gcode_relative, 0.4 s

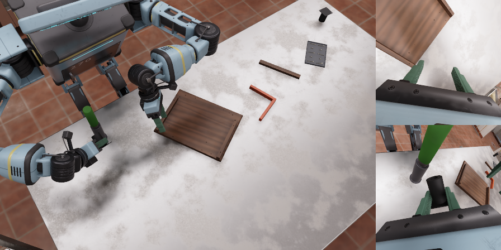R 445 -155 895, -38 67 -64, 29 74 61, 33. L 521 71 934, 42 5 -91, 76 -57 31, 69. Base. Camera 1039 -201 1961, -39 29 -88, 59 81 1

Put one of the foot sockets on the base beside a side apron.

T1 G91 G1 X21.9 Y67.1 Z14.4 A7.0 B19.2 C-16.2 S0.4
T2 G91 G1 X-48.8 Y-67.9 Z24.6 A5.9 B-5.6 C-20.1 S69.3
